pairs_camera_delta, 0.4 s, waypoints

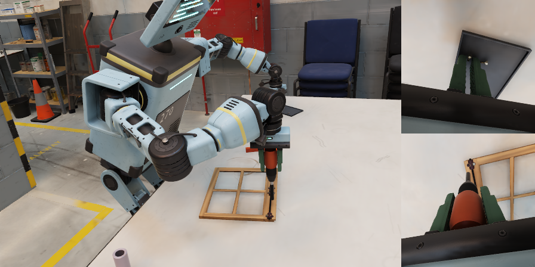R 209 98 1072, 12 90 42, -97 1 24, 38. L 417 -135 1940, 17 92 34, 78 -34 53, 8. Base. Camera 755, -11 -90 -42

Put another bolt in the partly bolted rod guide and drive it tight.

R: position x=+0 y=+0 z=-1 rotation rx=-0.1 ry=-0.6 rz=-0.3 grip=-38 | L: position x=+0 y=+0 z=+0 rotation rx=+0.2 ry=-0.1 rz=+0.0 grip=-4 | base forward=-1 left=+0 turn_left=+0.0
